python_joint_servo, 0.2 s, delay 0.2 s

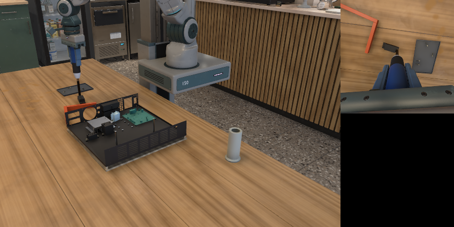R joints 76 34 -48 110 32 50 -62, -124 -434 932, 0 0 -100, -98 -20 1, 32. Torso joints 500. Base. Camera 1146 -868 1304, -72 54 -43, 59 80 0
arm.servo_j([1.328, 0.585, -0.831, 1.920, 0.555, 0.881, -1.076])
arm.gripper.move(0.032)
torso.move(0.500)
base.move(0.000, 0.000, 0.000)

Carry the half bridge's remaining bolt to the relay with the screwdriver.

arm.servo_j([1.333, 0.590, -0.826, 1.913, 0.554, 0.883, -1.083])
arm.gripper.move(0.000)
